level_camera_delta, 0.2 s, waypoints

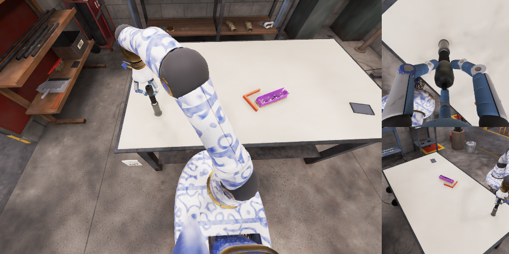R -197 512 481, 4 100 2, 83 -4 56, 29, tips 0 -24 146, 18 10 146, -21 10 146. Base. Camera 700, 0 88 48, 100 0 0

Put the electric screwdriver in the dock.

R501500500501500499514t500492501i508505501m494504501 B500500500
